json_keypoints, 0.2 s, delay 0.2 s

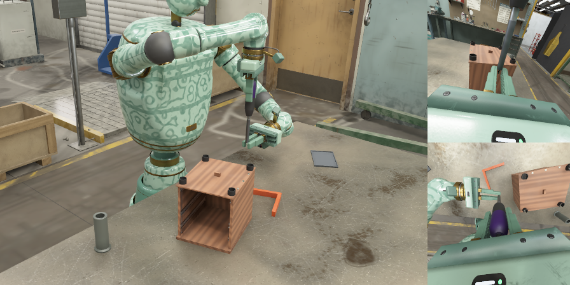R 483 -90 382, 1 0 -100, 34 -94 0, 31. L 480 -84 214, 0 -100 -5, -100 0 1, 10. Base. Camera 1248 -1213 809, -58 71 -40, 77 64 3
{"right": {"points": [482.5, -89.9, 501.7, 474.7, -66.2, 381.7, 491.9, -113.8, 381.8]}, "left": {"points": [480.6, 35.4, 220.5, 465.0, -84.4, 214.4, 495.4, -84.5, 214.3]}, "base": [0.0, 0.0, 0.000]}

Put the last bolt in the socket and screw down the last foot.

{"right": {"points": [483.2, -90.8, 506.0, 476.3, -71.5, 386.0, 490.1, -109.8, 386.0]}, "left": {"points": [480.4, 40.9, 220.8, 465.4, -78.9, 214.7, 494.7, -79.0, 214.5]}}
